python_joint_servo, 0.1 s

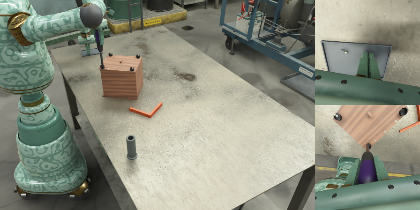R joints 116 42 -102 121 135 -101 88, 388 -157 1098, 0 0 -100, 34 -94 0, 30. L joints 26 38 -19 76 74 -105 -68, 456 414 776, 0 0 -100, -96 30 0, 2. Torso joints 368. Base. Camera 7 -1523 1711, 37 71 -59, 88 -47 -1
right.servo_j([2.018, 0.733, -1.777, 2.108, 2.355, -1.769, 1.533])
right.gripper.move(0.030)
left.servo_j([0.452, 0.657, -0.336, 1.321, 1.298, -1.840, -1.188])
left.gripper.move(0.002)
torso.move(0.368)
base.move(0.000, 0.000, 0.000)

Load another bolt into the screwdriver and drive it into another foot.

right.servo_j([2.008, 0.736, -1.778, 2.111, 2.343, -1.761, 1.531])
right.gripper.move(0.000)
left.servo_j([0.453, 0.662, -0.333, 1.334, 1.311, -1.858, -1.165])
left.gripper.move(0.005)
